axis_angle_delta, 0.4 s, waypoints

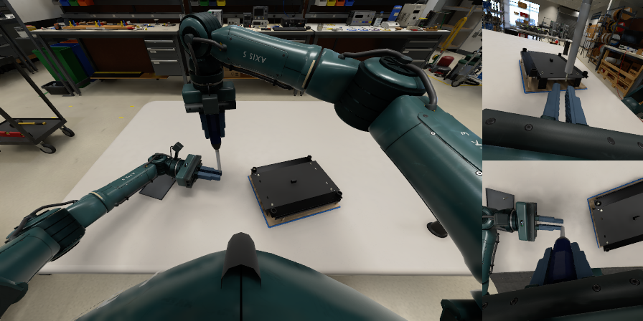R 481 70 1023, -1 0 -100, 17 -99 0, 29. L 482 79 847, -17 -98 -7, -99 17 0, 10. Base. Head 0 45. Camera 111 0 1289, 71 0 -71, 0 -100 0

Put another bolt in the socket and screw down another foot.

right position: -0.2 -1.8 0.9; gripper: 0.0
left position: 0.3 1.4 0.1; rotation: 0.57 0.82 0.08 3.1
base: 0.0 0.0 0.0
head: 0.1 0.0
